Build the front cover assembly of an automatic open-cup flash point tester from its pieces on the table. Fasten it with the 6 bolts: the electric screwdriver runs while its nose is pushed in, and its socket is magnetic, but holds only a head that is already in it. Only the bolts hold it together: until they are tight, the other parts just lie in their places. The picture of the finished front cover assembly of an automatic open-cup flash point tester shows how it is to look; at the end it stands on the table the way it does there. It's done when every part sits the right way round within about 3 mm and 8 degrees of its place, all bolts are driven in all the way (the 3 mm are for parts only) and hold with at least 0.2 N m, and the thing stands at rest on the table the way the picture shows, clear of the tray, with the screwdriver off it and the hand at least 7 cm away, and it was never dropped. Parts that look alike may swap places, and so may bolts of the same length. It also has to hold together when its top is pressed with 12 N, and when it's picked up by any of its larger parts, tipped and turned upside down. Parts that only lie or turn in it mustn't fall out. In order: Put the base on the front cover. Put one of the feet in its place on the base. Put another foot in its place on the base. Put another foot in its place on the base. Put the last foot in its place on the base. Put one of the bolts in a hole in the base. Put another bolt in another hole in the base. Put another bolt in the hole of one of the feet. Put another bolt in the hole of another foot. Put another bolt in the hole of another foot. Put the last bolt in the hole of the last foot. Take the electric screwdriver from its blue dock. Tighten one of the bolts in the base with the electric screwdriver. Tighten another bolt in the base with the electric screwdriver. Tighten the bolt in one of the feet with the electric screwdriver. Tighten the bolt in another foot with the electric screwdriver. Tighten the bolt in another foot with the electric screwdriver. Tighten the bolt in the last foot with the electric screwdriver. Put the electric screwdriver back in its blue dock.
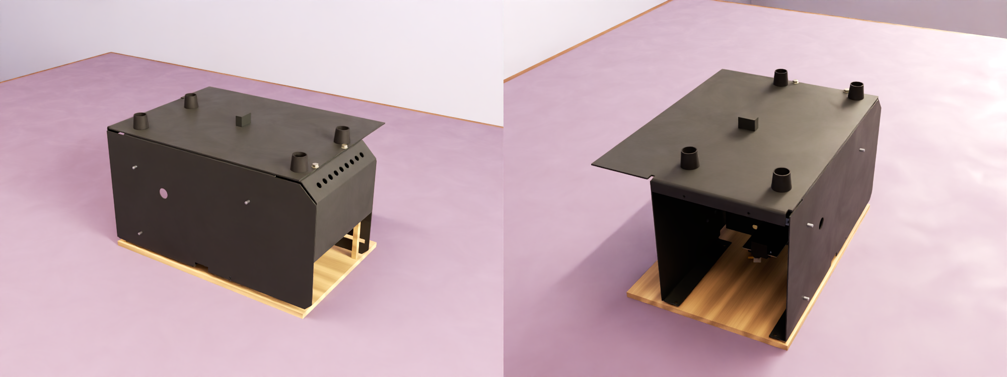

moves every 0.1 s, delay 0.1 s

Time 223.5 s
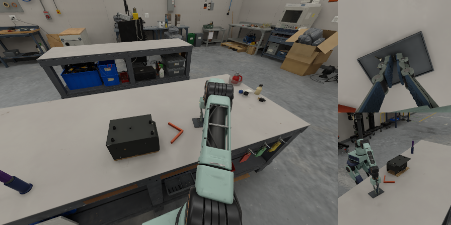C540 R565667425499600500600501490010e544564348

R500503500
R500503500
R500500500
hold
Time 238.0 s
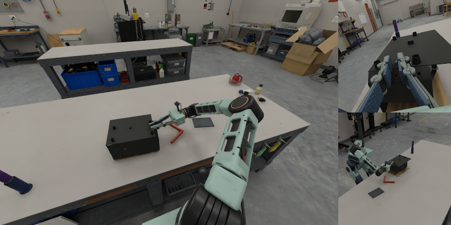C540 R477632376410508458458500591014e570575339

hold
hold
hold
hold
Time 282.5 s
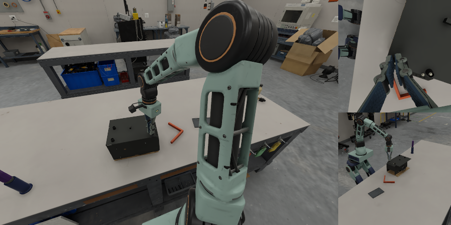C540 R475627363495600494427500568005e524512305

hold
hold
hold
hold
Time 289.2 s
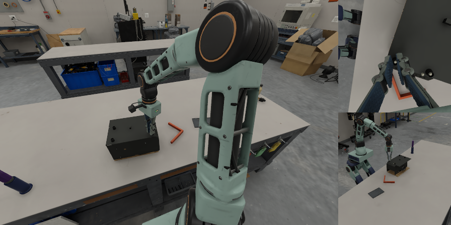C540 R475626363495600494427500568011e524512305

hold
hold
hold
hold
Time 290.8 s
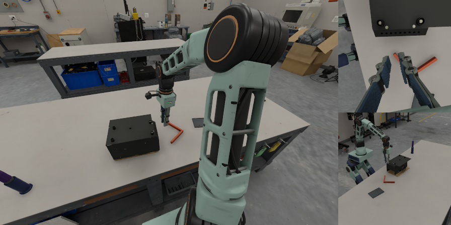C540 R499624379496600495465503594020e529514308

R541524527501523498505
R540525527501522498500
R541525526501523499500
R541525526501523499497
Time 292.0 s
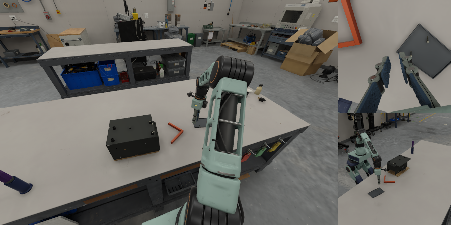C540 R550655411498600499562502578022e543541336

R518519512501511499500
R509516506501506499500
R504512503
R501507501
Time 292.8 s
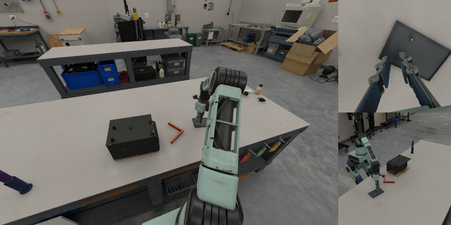C540 R556662415499600500570501571022e544548340

hold
hold
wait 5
R500500500500500500489
R500502500500501500500
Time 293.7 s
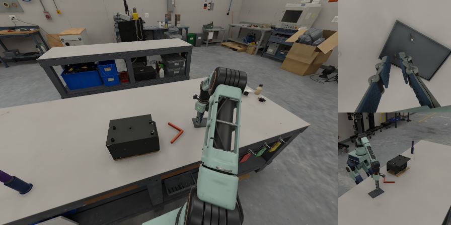C540 R556662415499600500570501571022e544548340

R500504501500503500500
R500506502500504500500
R500506502500503500500
R500506501500502500500
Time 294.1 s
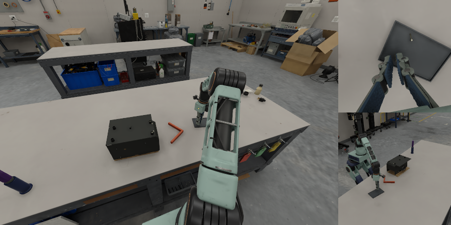C540 R556664415499600500573501569011e544549341

R501506500
R501505500
R501504501
R500503501
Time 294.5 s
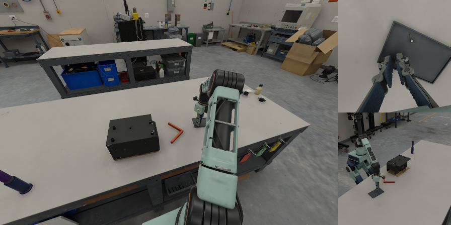C540 R556667415499600500574501567011e544551342

R500503500
R500503500
R500502500
R500500500
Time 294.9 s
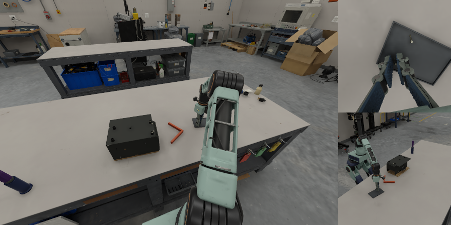C540 R556667416499600500574501567011e544551342

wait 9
R500500500500500500494
R500500500500500500494
R500500500500500500489
hold
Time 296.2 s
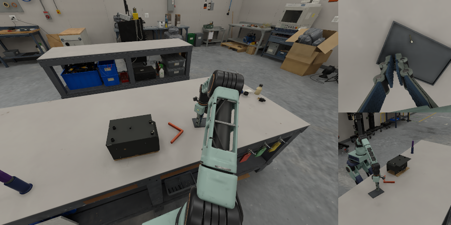C540 R556667416499600500574501567006e544551342

hold
hold
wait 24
R500495500
R499488500
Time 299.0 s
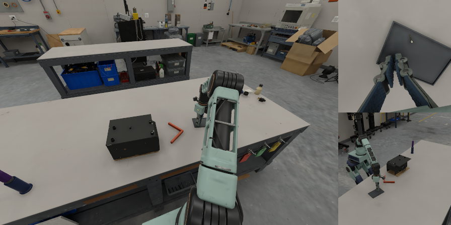C540 R556667415499600500574501567006e544551341

R491480496500497500500
R481475490500492500500
R471473484499487500500
R463473480499484500500
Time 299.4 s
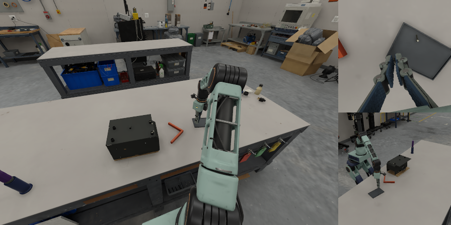C540 R550658413499600500568500573006e542544338

R458474479499482500500
R456474478499482500500
R456474478499482500500
R457474478499482500500
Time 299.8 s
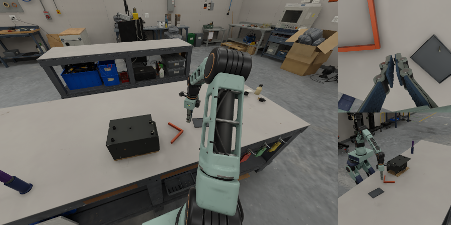C540 R532647404500600500546500589006e535532330

R459474477499482500500
R460474477499483501500
R459475477499483501500
R456476477499482500500
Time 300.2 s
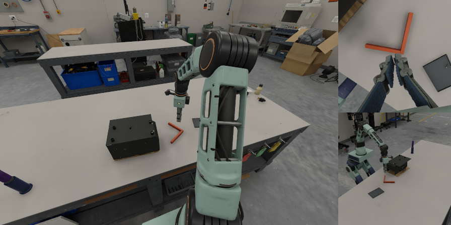C540 R511634393500600500518500598006e528520318

R456477478499482500500
R457476478499482501500
R457479478500482501500
R456483477500481500500
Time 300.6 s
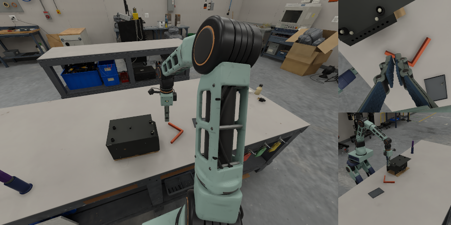C540 R492624384500600500491500600006e522515311

R455490476499481500500
R458497477499483500500
R466506482500486501500
R479515488500491501500
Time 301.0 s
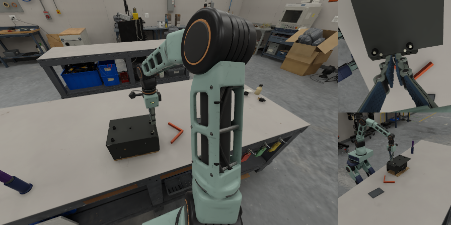C540 R476622375501600499468501595006e518514308

R490518494499495501500
R497515499
R500509501
hold
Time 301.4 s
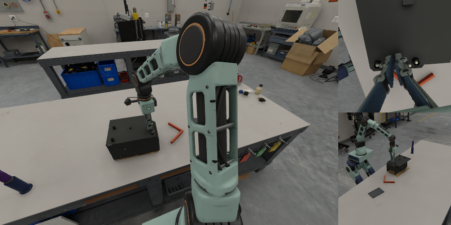C540 R472629373500600499462501592006e516515311

hold
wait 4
R500501500
R501503500
R501504500
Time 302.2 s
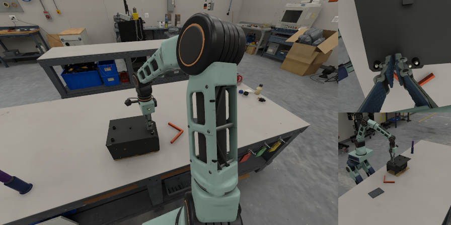C540 R472629373500600499462501592006e516515311

R500503500
R500503500
R500503500
R500503501
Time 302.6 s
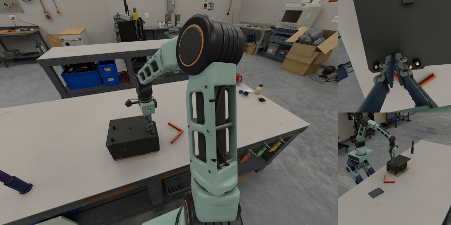C540 R472630373500600499462501592006e516516312

R500500500
hold
hold
hold
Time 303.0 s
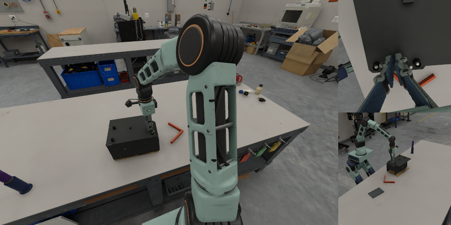C540 R472630373500600499462501592006e516516312

hold
hold
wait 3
R500500500500500500514
R500500501500500500509
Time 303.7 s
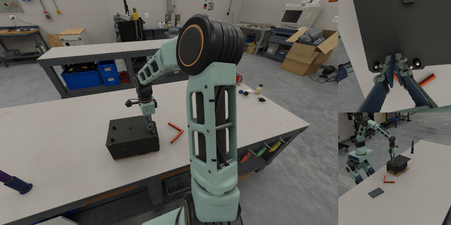C540 R472630373500600499462501592006e516516312

hold
hold
hold
hold
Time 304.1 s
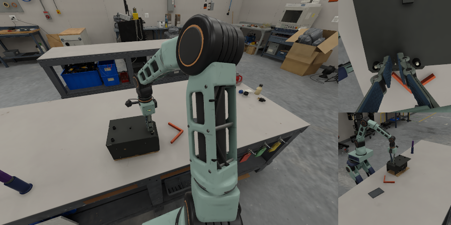C540 R472630373500600499462501592015e516516312

hold
hold
hold
hold
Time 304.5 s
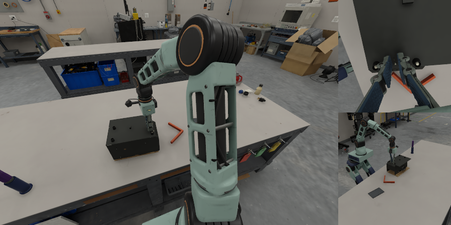C540 R472630373500600499462501592015e516516312

hold
hold
hold
hold
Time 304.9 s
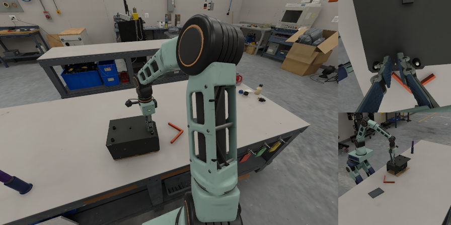C540 R472630373500600499462501592015e516516312

R501499500500499501500
R501495499498498504500
R501492499495498510500
R501493499492498517500
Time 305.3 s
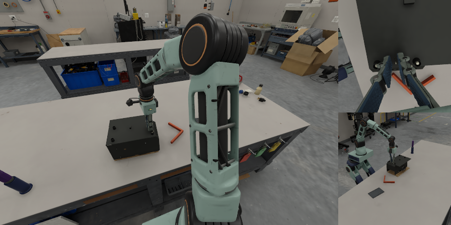C540 R472628373493600496460501591015e520516312

R503496500490498521500
R505497502489499524500
R505497502488500526503
R505497503488500527500
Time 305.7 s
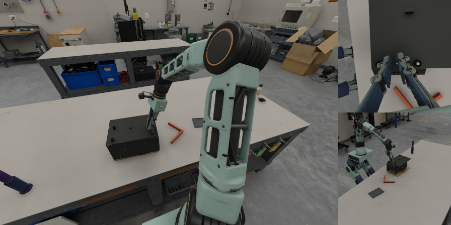C540 R474627373460589481458501591016e536521317

R505498503488500526500
R504501503487500526496
R504503502487500526500
R504505501487500526500
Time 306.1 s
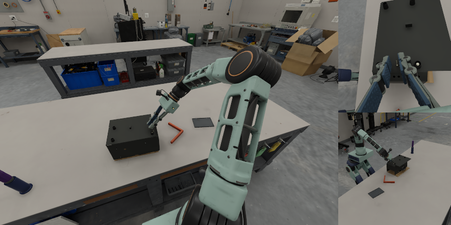C540 R476627375430563467458500591014e554537328

R504505501488500526500
R503506502488500525500
R503506502489500523500
R502506501491501519500
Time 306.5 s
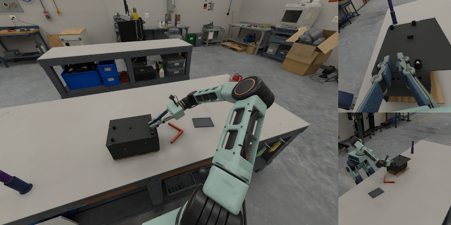C540 R477629375414531459457500590014e565555334

R502504500493501514500
R502502500495500510500
R500500501497500506500
hold
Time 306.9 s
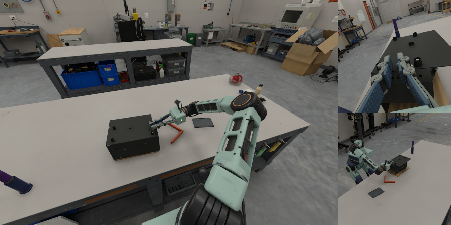C540 R478630376410510458458500591014e570572338

hold
hold
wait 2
R500502500
R500503500
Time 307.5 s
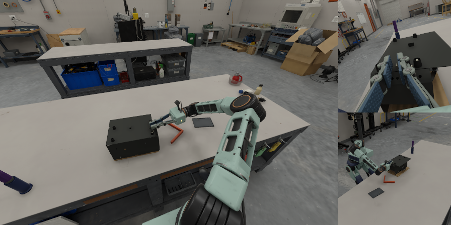C540 R478630376410509458458500591014e570573338

R500503500
R500502500
R500503500
R499503500
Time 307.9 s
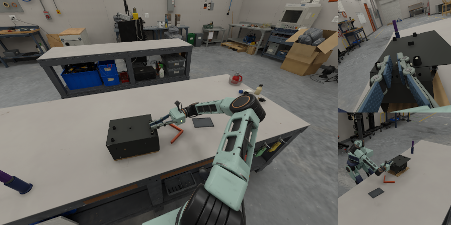C540 R478631376410509458458500591014e570574339

R499502500
R500502500
R500503500
R500503500
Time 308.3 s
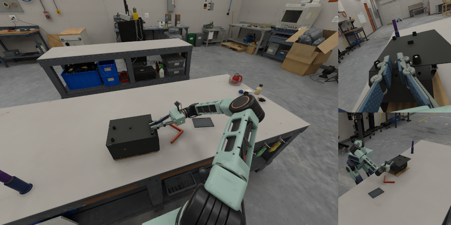C540 R478632376410509458458500591014e570575339

R500500500
hold
hold
hold
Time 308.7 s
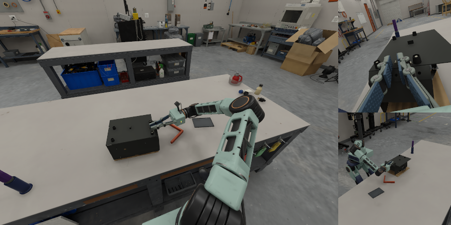C540 R478632376410508458458500591014e570575339

hold
hold
hold
R500500500500500500493
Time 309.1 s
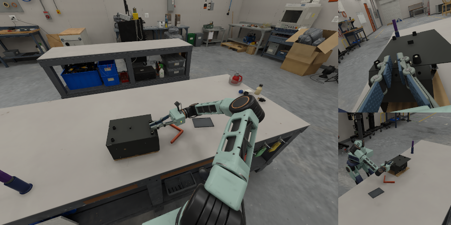C540 R478632376410509458458500591014e570575339

R500500500500500500493
R500500500500500500486
hold
hold
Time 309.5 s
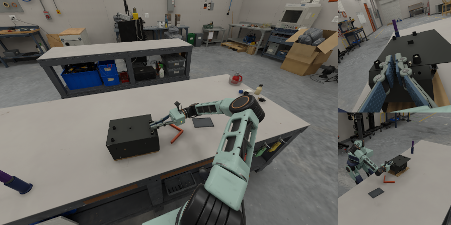C540 R478632376410509458458500591006e570575339

hold
hold
hold
hold
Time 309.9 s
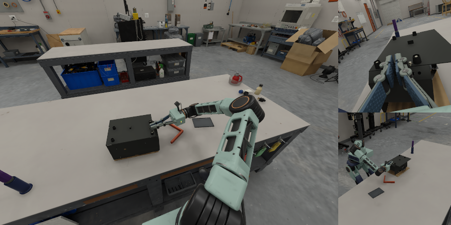C540 R478632376410509458458500591005e570575339

hold
hold
hold
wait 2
R500495500
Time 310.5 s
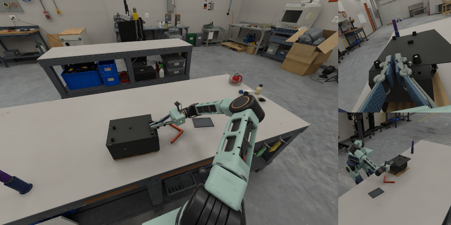C540 R478632376410509458458500591005e570575339

R500488500
R497479499502499498500
R491470498504498495500
R480472498508496489500
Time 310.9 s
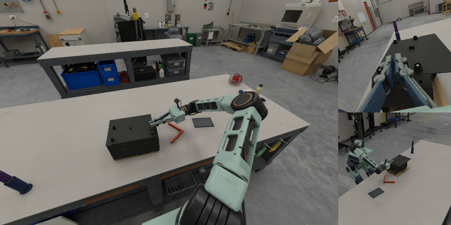C540 R477626375410511458458499591005e570571338

R468482497512495483500
R461493497515494480500
R460499496516494479500
R461501496516494479500
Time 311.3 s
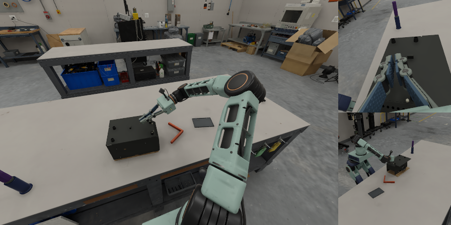C540 R461619374423546456448495585005e553547336

R462502496516494478500
R461503497517494478500
R462503498517494479500
R463502498517494479500
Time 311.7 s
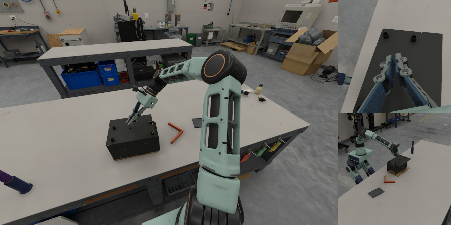C540 R446620373444574463439494579005e536536333

R465502498517495479500
R465501498516495479500
R465501497516494479500
R469501497514495482500
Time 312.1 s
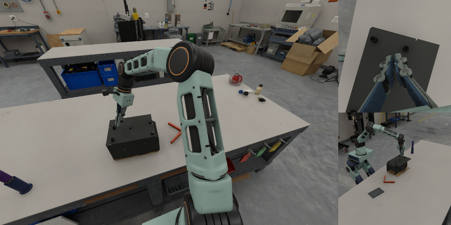C540 R429621372477596481430497571005e506529327

R473500498512496485500
R482502499508497489500
R489506499505498494500
R494505500
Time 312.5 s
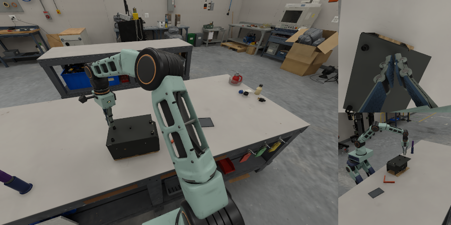C540 R421621372495600493427501568005e493531324

R498503500501500500500
R500501500
hold
hold
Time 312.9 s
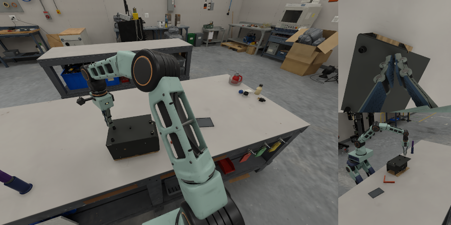C540 R419622372495600494426500568005e491531324

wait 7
R501501501
R502502502
R503503503
R502503503
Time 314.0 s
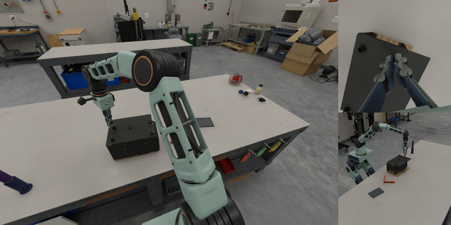C540 R420623373495600494426500568005e491532324

R501504501
R500505500
R500504500
R499504501
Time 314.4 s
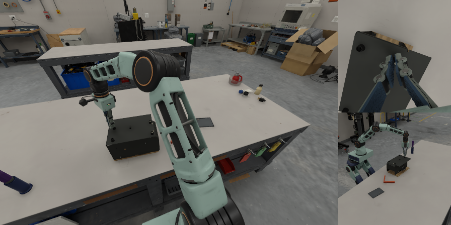C540 R420625373495600494426500568005e491532325

R500503501
R500502500
R500502500
R500503499
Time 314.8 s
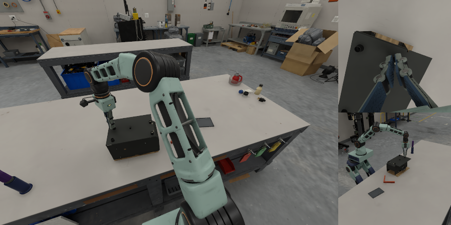C540 R420626373495600494426500568005e491532325

R500500500
hold
hold
hold
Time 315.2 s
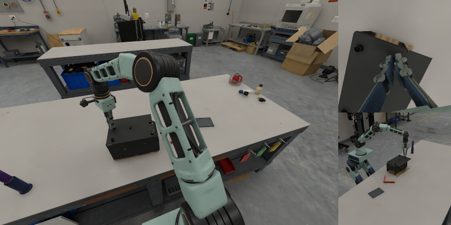C540 R420626373495600494426500568005e491532325

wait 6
R500500499
hold
R501500499
hold
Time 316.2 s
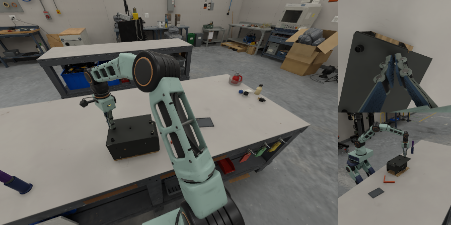C540 R420626373495600494426500568005e491532325

R501501500
R500502500
R500503500
hold
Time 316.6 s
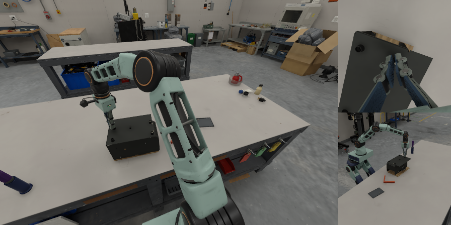C540 R421626373495600494426500568005e491532325

R500500500
hold
hold
hold
